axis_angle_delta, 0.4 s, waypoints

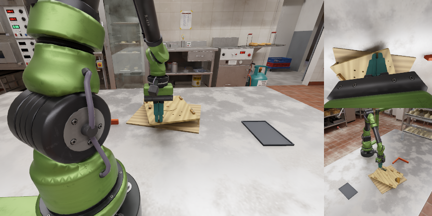R 308 -123 50, 0 1 -100, -3 100 1, 5. Camera -174 -122 314, 90 -2 -43, -3 -100 -1

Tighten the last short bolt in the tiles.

position: 0.1 0.3 -0.1; rotation: -0.01 0.00 -1.00 12.2; gripper: 0.5
